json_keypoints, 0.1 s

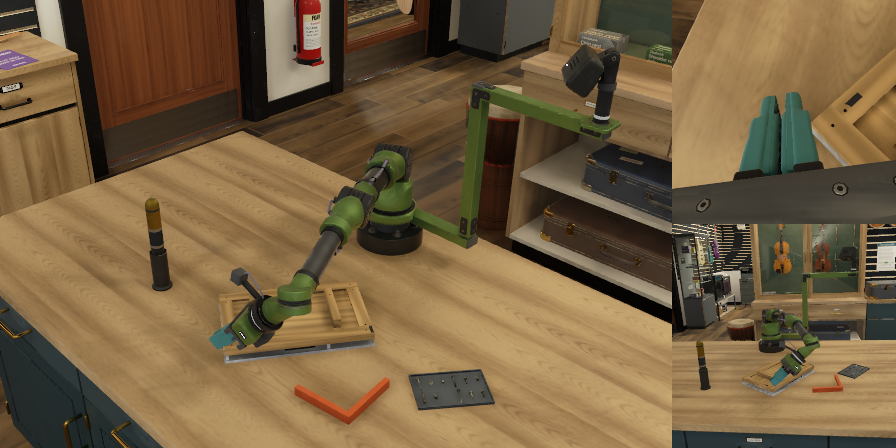R 621 110 80, 28 -71 -65, -93 -37 1, 6. Camera 1329 1145 1051, -61 -61 -50, -71 70 0
{"arm": {"points": [587.3, 194.6, 157.2, 633.0, 114.4, 79.4, 608.9, 104.7, 79.6]}}

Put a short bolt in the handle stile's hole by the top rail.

{"arm": {"points": [584.7, 193.5, 157.2, 627.7, 112.3, 79.4, 608.9, 104.7, 79.6]}}
